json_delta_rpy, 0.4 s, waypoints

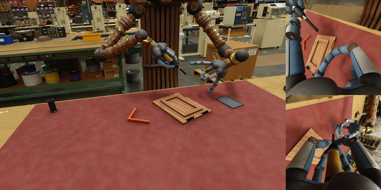R 493 -68 243, 21 72 -66, 80 26 54, 24, tips 0 -21 178, 23 0 178, 1 22 178, -20 2 178. L 542 112 133, -28 -78 -56, -95 31 4, 0, tips 0 7 163, 129 0 171, 0 -7 163, -124 0 173. Base. Camera 1595 -454 589, -89 13 -44, 17 98 -5

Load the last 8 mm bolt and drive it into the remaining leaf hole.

{"right": {"position": {"x": 15.1, "y": 54.8, "z": 0.4}, "rotation": {"roll": -0.1, "pitch": -0.2, "yaw": 0.0}, "grip": 0.05, "thumb": {"thumb_x": -2.0, "thumb_y": 26.1, "thumb_z": -16.1}, "index": {"index_x": -35.0, "index_y": 0.0, "index_z": -24.0}, "middle": {"middle_x": -0.8, "middle_y": -35.9, "middle_z": -24.0}, "ring": {"ring_x": 35.0, "ring_y": -1.8, "ring_z": -24.0}}, "left": {"position": {"x": 0.2, "y": 0.2, "z": 0.4}, "rotation": {"roll": -0.3, "pitch": -1.2, "yaw": 1.6}, "thumb": {"thumb_x": 0.0, "thumb_y": -3.7, "thumb_z": -3.0}, "index": {"index_x": 0.2, "index_y": 0.0, "index_z": -0.2}, "middle": {"middle_x": 0.8, "middle_y": 3.1, "middle_z": -2.0}, "ring": {"ring_x": -0.5, "ring_y": 0.0, "ring_z": -0.2}}, "base": {"forward": -0.1, "left": 0.0, "turn_left": 0.0}}
